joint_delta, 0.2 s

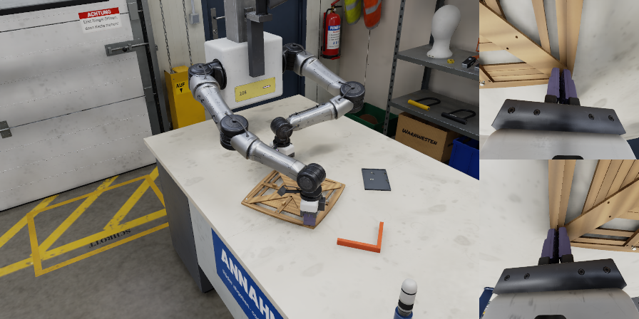R joints 76 12 -88 37 -97 78 -19, 702 -174 26, -1 0 -100, -70 72 1, 5. L joints 76 10 -104 110 71 -80 26, 356 -48 26, 0 0 -100, -98 -21 0, 5. Torso joints 262. Base. Camera 1524 -851 896, -77 40 -51, 49 87 -6

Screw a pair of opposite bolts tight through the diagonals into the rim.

R499506505513492498789501 L531492470500520533228501 T498 B500500500
